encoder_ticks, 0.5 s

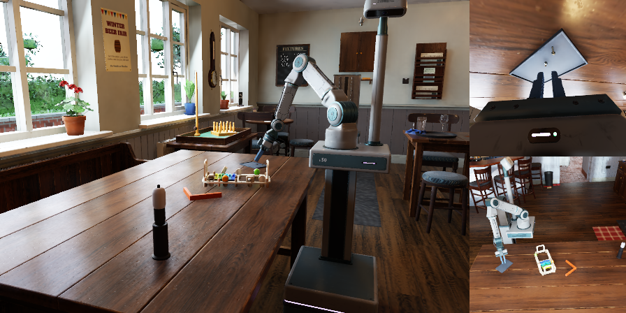R joints 135 46 20 124 -52 -13 0, -88 -462 39, 17 -48 -86, 94 33 0, 14. Torso joints 529. Base. Camera 1813 111 444, -92 -34 -19, -35 94 0
3583,2574,2272,3461,1459,1903,2050,14,529,0,0,2048

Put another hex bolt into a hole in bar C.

3556,2635,2163,3543,1591,1532,1931,14,529,0,0,2048
